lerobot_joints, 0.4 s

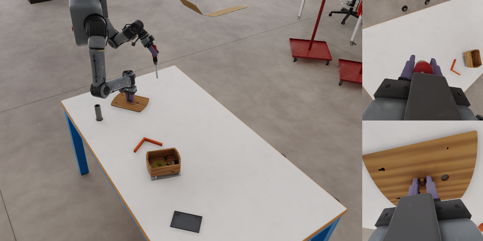R joints -9 21 -44 102 -42 -77 33, 209 -81 783, 0 0 -100, 83 -56 0, 22. L joints 20 4 -58 124 26 -96 20, 403 -90 1144, 50 -37 -78, -36 -91 20, 39. Torso joints 568. Base. Camera 15 -2104 2277, 21 74 -64, 97 -25 3
{"right_j1.pos": -8.7, "right_j2.pos": 21.5, "right_j3.pos": -44.1, "right_j4.pos": 101.5, "right_j5.pos": -42.2, "right_j6.pos": -76.9, "right_j7.pos": 32.8, "right_grip.pos": 23, "left_j1.pos": 19.7, "left_j2.pos": 4.0, "left_j3.pos": -58.1, "left_j4.pos": 124.3, "left_j5.pos": 25.5, "left_j6.pos": -96.4, "left_j7.pos": 20.0, "left_grip.pos": 42, "t1.pos": 568.2, "forward.pos": 0.0, "left.pos": 0.0, "turn_left.pos": 0.0}

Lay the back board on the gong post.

{"right_j1.pos": -8.6, "right_j2.pos": 21.5, "right_j3.pos": -44.1, "right_j4.pos": 101.5, "right_j5.pos": -42.1, "right_j6.pos": -76.8, "right_j7.pos": 32.8, "right_grip.pos": 2, "left_j1.pos": 19.8, "left_j2.pos": 4.0, "left_j3.pos": -58.1, "left_j4.pos": 124.4, "left_j5.pos": 25.5, "left_j6.pos": -96.5, "left_j7.pos": 20.1, "left_grip.pos": 0, "t1.pos": 568.3, "forward.pos": 0.0, "left.pos": -0.1, "turn_left.pos": 0.0}
